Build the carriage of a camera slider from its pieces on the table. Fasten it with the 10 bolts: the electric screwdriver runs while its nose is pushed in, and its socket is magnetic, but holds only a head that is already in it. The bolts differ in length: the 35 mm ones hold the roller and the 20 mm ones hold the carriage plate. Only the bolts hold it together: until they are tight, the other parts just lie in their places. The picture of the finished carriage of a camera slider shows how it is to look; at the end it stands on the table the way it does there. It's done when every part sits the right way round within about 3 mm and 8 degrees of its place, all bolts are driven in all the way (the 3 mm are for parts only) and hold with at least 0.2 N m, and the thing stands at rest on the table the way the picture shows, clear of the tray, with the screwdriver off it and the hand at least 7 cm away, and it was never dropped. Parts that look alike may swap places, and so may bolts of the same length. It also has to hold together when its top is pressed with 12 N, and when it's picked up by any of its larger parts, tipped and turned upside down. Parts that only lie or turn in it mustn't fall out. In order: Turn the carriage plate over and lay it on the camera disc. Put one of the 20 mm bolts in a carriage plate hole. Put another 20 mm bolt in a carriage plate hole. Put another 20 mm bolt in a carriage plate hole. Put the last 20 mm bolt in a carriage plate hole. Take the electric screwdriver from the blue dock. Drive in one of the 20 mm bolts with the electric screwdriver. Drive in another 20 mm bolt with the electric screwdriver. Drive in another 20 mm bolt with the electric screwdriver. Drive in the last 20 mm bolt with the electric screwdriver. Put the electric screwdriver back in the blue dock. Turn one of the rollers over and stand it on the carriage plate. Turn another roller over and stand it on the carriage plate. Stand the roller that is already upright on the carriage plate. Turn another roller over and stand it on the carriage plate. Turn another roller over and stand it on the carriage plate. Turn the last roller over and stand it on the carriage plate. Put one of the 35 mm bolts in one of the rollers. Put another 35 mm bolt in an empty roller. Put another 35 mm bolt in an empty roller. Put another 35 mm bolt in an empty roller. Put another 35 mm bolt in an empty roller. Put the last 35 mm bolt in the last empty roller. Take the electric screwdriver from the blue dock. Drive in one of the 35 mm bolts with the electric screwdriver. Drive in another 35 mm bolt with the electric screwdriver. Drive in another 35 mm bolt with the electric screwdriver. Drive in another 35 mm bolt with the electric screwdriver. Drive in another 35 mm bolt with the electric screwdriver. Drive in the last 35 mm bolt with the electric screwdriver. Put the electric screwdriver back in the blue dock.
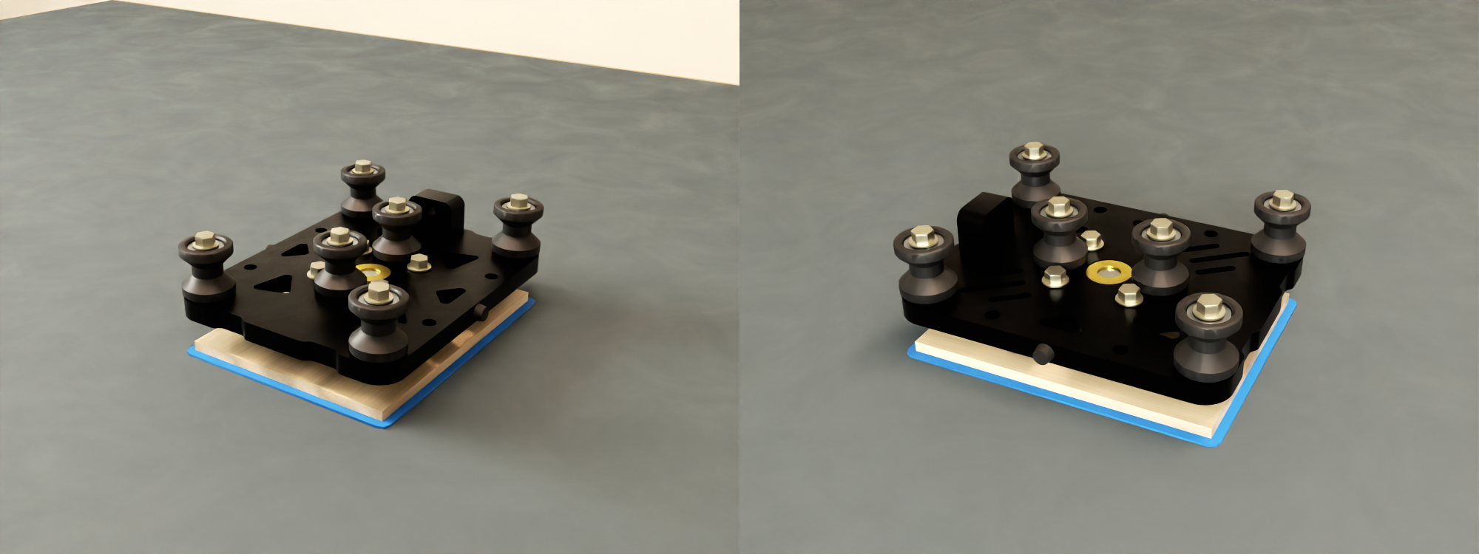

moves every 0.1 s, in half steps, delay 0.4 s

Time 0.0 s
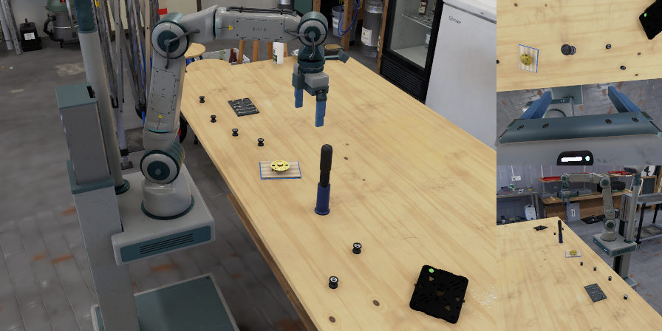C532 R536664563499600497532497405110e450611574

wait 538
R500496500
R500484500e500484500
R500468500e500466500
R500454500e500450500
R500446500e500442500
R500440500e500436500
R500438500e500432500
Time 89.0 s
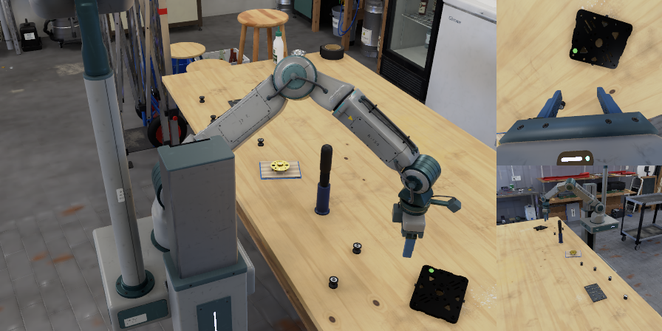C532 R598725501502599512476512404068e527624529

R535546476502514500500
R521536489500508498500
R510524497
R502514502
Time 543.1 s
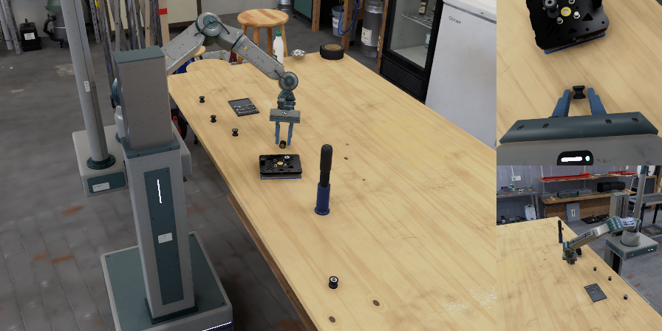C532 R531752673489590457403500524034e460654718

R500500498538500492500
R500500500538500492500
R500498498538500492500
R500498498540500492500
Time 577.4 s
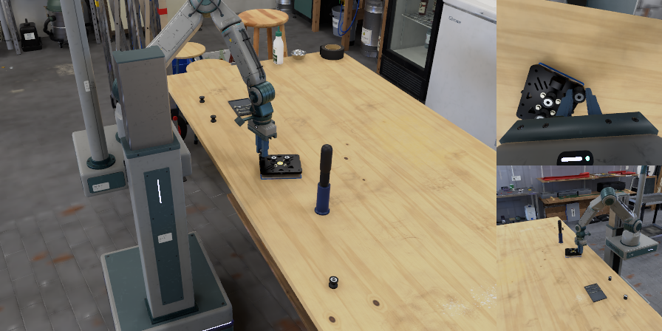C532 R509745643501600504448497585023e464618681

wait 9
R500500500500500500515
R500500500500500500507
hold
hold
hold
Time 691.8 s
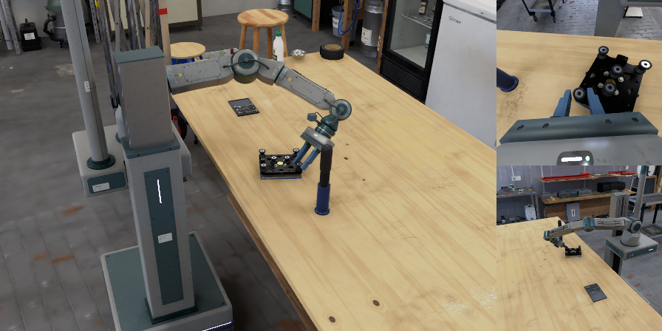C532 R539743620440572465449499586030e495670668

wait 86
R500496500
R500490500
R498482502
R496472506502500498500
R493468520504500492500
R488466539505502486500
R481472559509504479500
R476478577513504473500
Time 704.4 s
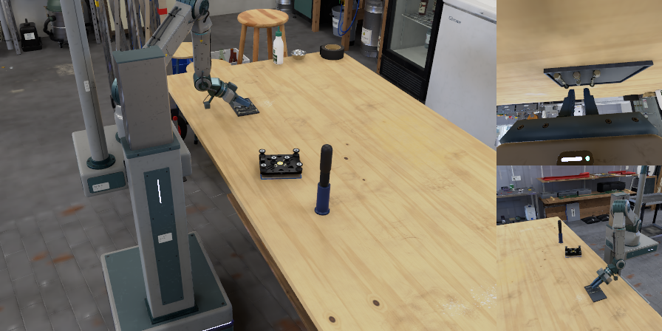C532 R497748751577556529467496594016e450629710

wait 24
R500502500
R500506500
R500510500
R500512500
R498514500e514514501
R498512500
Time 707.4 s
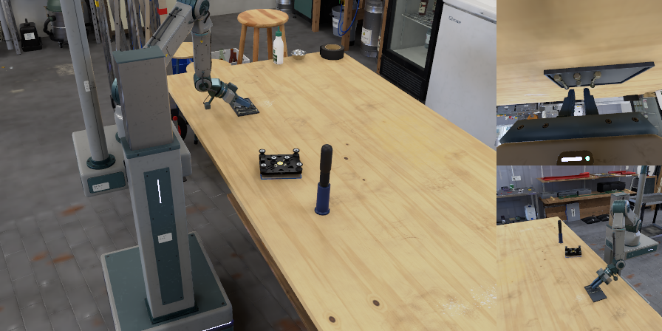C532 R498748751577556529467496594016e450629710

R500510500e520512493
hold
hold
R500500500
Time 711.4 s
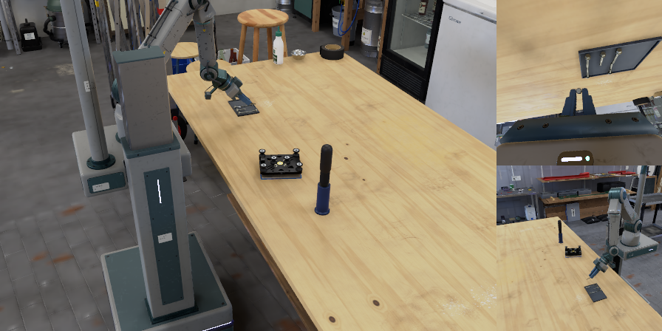C532 R498739736565570528473488595011e452614691

R505486444499506524500
R505490452499506520500
R509488449501506522500e460496542
R510484435500506528500
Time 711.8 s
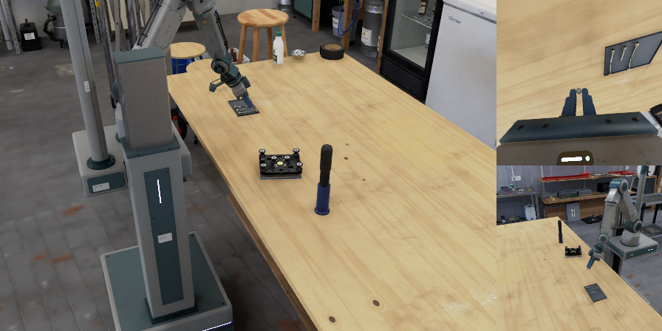C532 R500733715544586525483481597011e447603676

R511482417498508532500
R511484407496510536500
R513486405494510536500
R513488407494510536500
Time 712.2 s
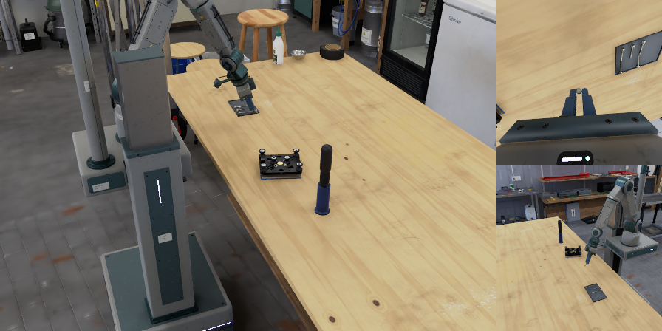C532 R501730705530592524490478597011e439600679

R513490409494510536500
R513492411494510536500
R513494411494510536500e566536490
R513496411492510536500
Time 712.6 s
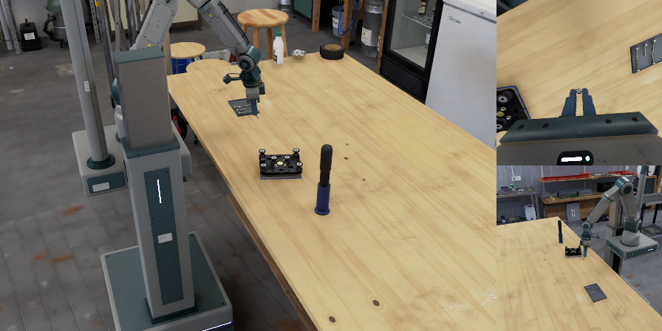C532 R503727686507598520502480598011e440602682

R513500411492510534500
R513504413492508534500
R511510417492508533500
R510518429494508528500
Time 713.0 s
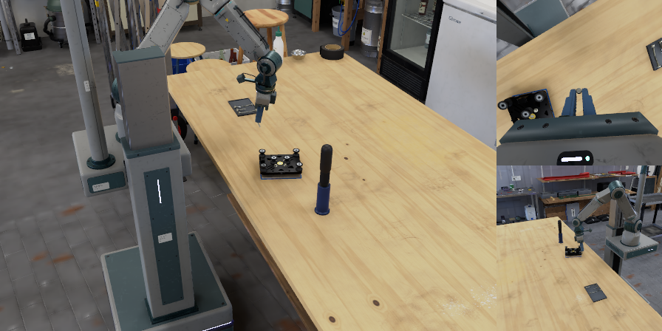C532 R505725667483597516514486598011e452608681

R507524448495506520500
R504528468497502514500
R501528484496500508500
R502522494498500502500
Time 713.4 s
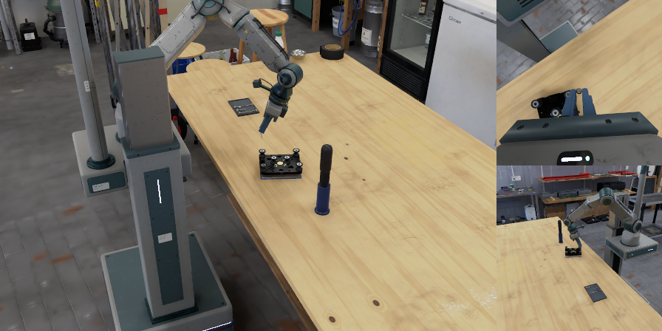C532 R507725651463592513521495598011e467619678

R500514498
hold
R500502500
hold
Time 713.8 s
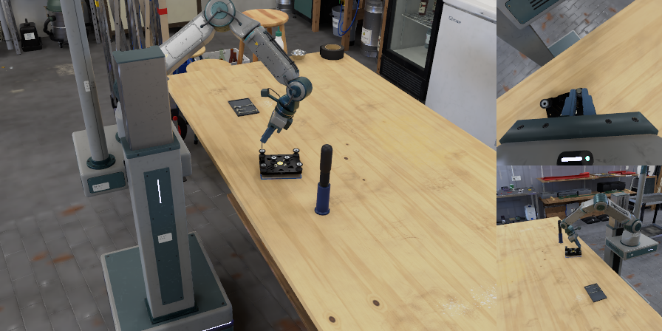C532 R508731643453587511524501597011e476628676

hold
hold
hold
hold
hold
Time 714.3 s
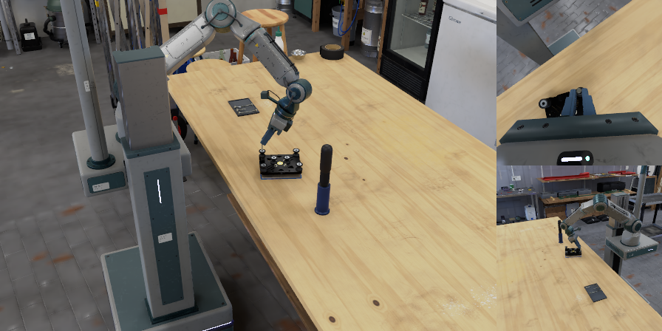C532 R508732643453588511524501597011e476629676

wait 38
R500504502
R500508502
R500510502
R500508500
R500506500
R500504500
R498504500
R498504500
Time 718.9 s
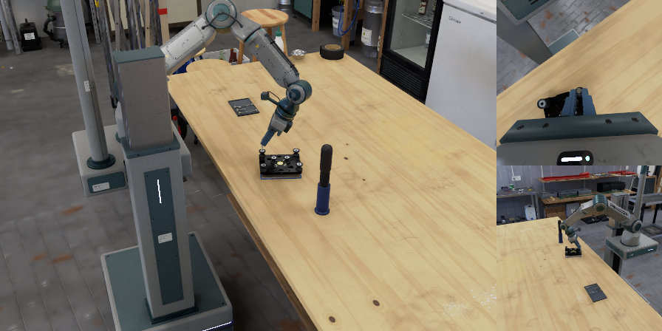C532 R508734644453588511524501597011e477630676

R500504500
R502506500
hold
R500504500
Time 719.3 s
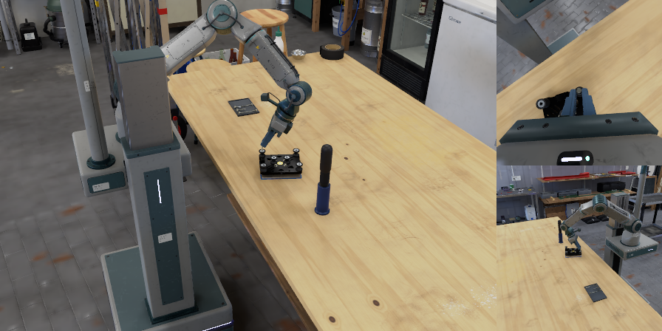C532 R508735644453588511524501597011e477630676

R502504500
R502506500
R500506502
R498504502
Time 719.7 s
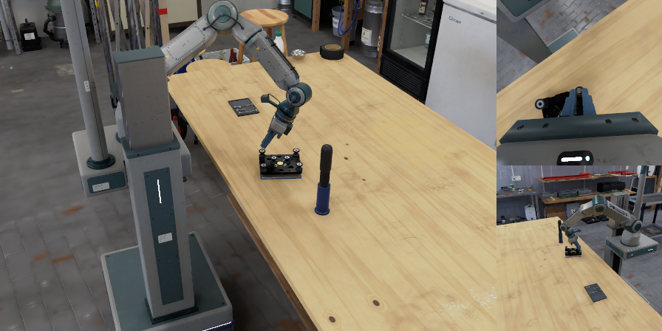C532 R508736644453588511524501597011e478631676

R498504502
R498504500
R498506498
R500504498
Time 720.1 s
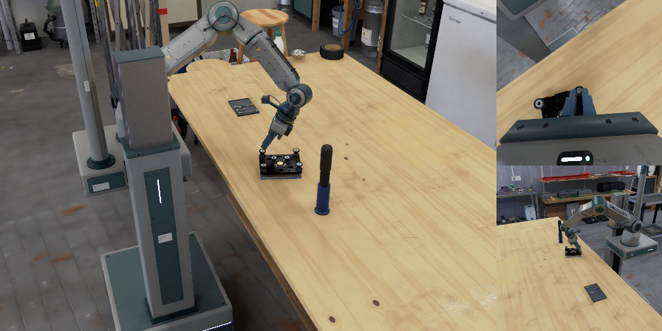C532 R508737644453588511524501597011e478632676

hold
hold
hold
hold
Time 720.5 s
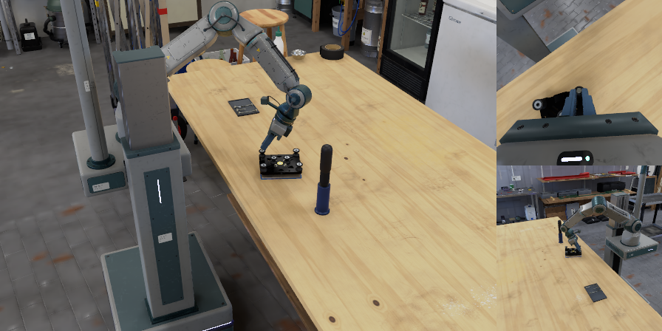C532 R508738644453588511524501597011e478632676

Re502530542
hold
hold
hold
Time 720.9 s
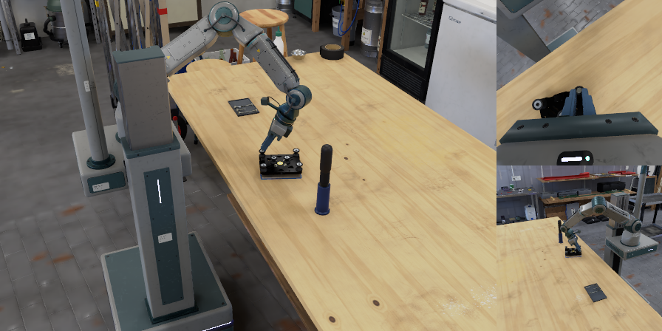C532 R508738644453588511524501597011e479633676

hold
hold
R500502500
R498504498
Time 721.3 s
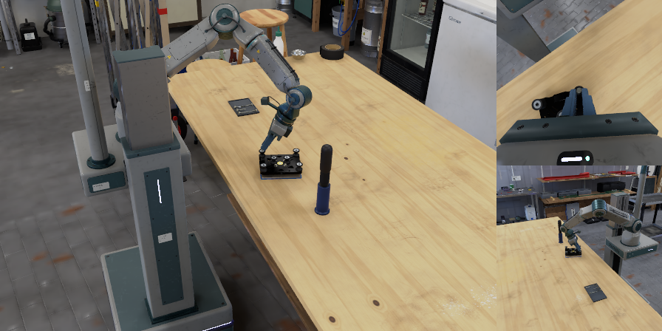C532 R508738644453588511524501597011e479636682

R500506500
R500506500
R500504500
hold
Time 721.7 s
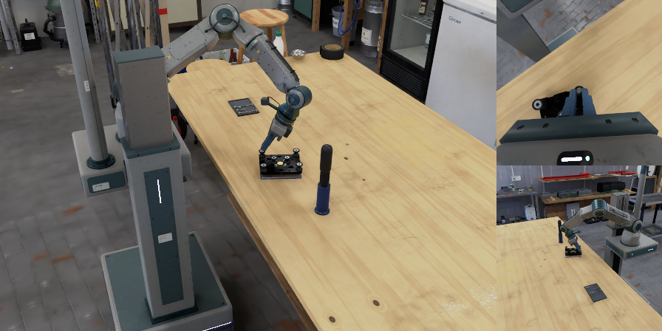C532 R508738644453588511524501597011e479636681

R500502500
hold
R500500500
hold
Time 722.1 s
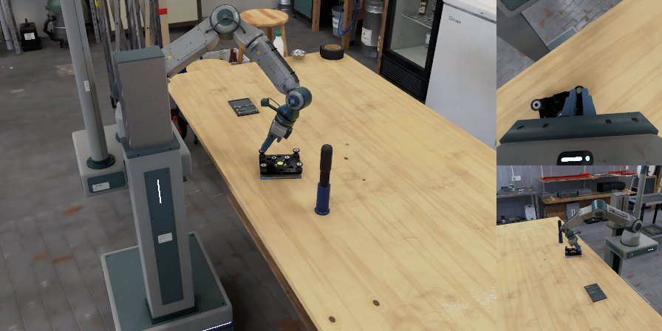C532 R508739644453588511524501597011e479637681

hold
hold
R500500500500500500514
R500500500500500500506
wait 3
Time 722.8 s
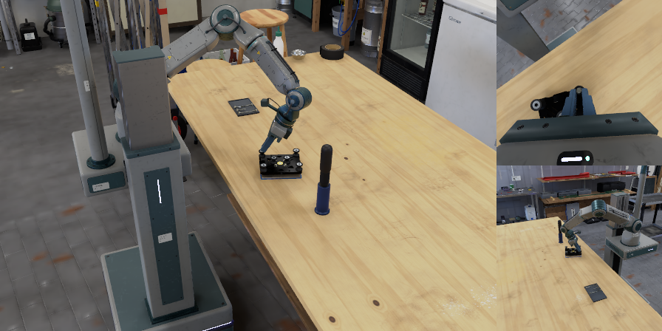C532 R508740644453588511524501597011e479637682

hold
hold
hold
hold
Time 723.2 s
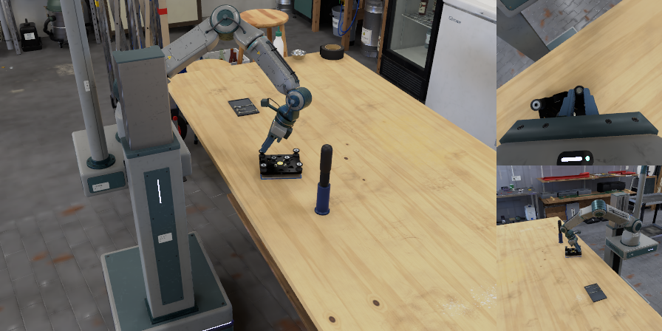C532 R508740644453588511524501597017e479637682

hold
hold
hold
hold
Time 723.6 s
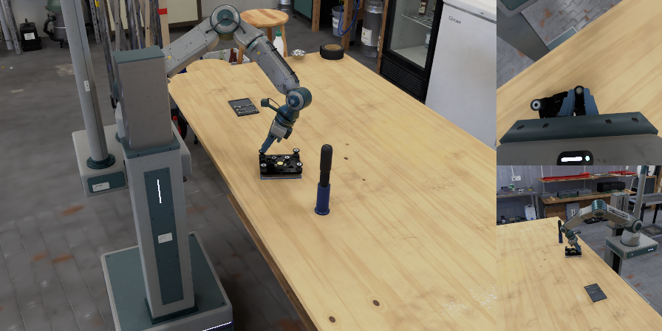C532 R508740644453588511524501597017e479637682

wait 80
R500496500
R500490500
R498482504500500498500
R497476512500498494500
R493472526499496488500
R488472543501494482500
R485476561501492474500
R484482573500490468500
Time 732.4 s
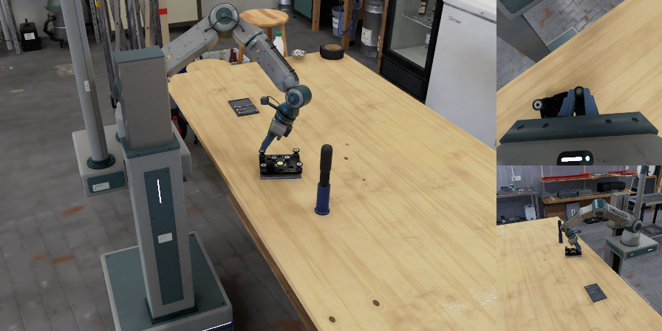C532 R508737644454588511524501597017e478636682

R482488581502488466500
R481494583502488464500
R481498585500488462500
R483500587500488462500
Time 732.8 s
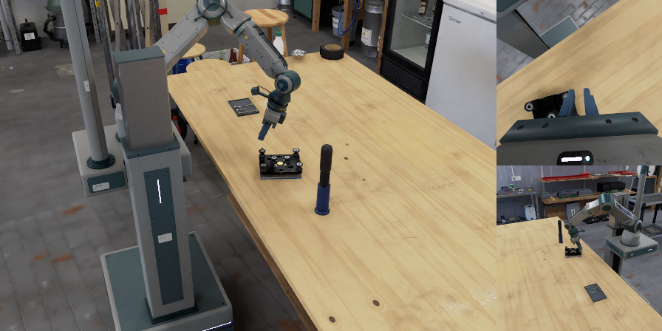C532 R506732654468594509519497598017e468626687

R483502585502488464500
R483502583502488464500e430462498
R483504585502488462500
R483506585502488462500
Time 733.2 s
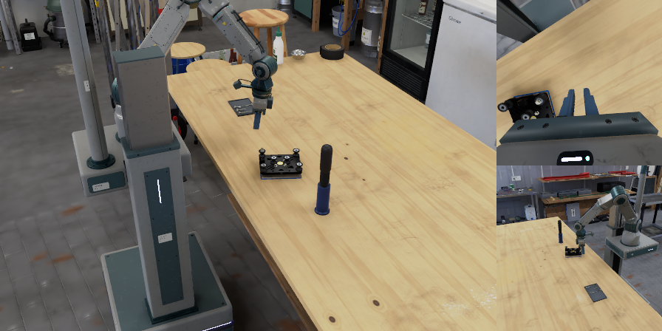C532 R502731672493599508509493599017e450614693

R484506575500488466500
R487506561501490474500
R491508549501494478500
R492508542501494480500
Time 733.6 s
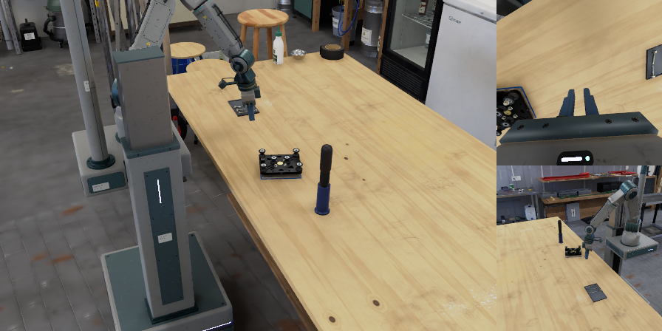C532 R499732689519598510498490599017e435606694

R490508539499494482500
R490502539501494482500
R490502543501494482500
R491502547503494482500e528508490
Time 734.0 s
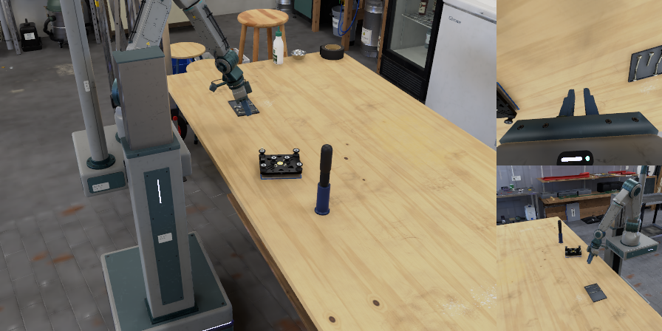C532 R497734702536592512490491599017e431603692

R487508557501492476500
R486512569502490470500
R481518583502486464500
R481522587502486462500
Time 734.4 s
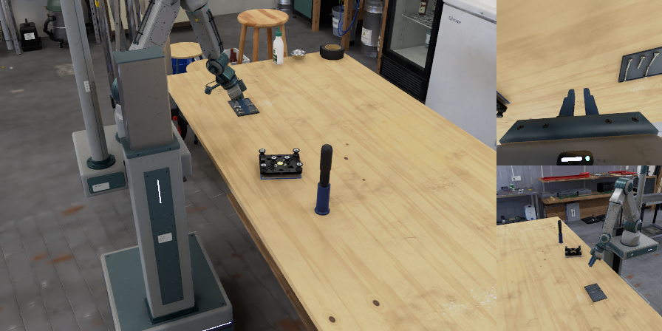C532 R495735710548587513485493599017e440602682

R482526581502488464500
R484528573502490468500
R487530557501492476500
R492532540501494482500
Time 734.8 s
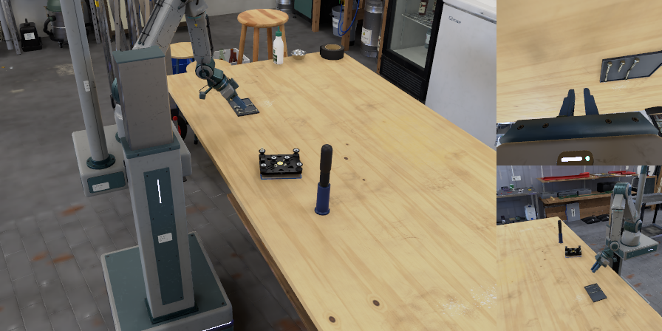C532 R493737722562576518477496597017e444607689

R497526522
R498520508500498496500
R500510502
hold
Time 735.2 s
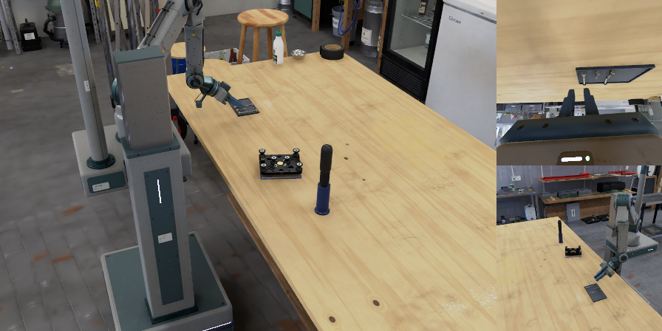C532 R490743739577559524469501595017e444620706

hold
hold
hold
hold
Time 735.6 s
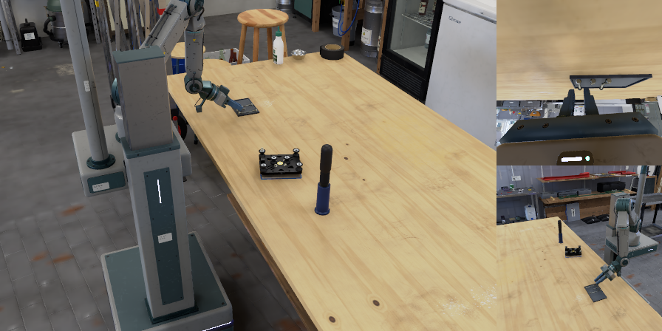C532 R490747741578557525468502595017e445626711

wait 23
R500502500
R500506500
R500510500
R500512500
R500512500
R500514498e512514503
R498510498
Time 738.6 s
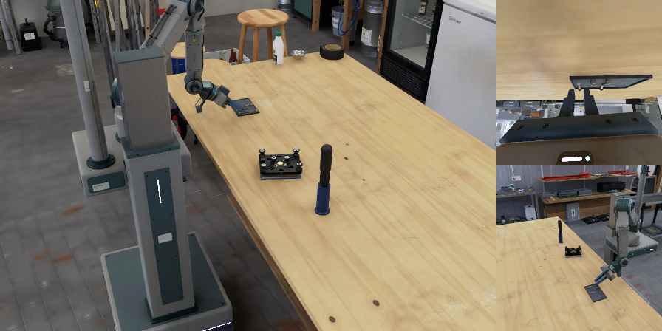C532 R490748741578557525468502595017e445626711

R500506500e518510497
R500502500500498498500
hold
hold
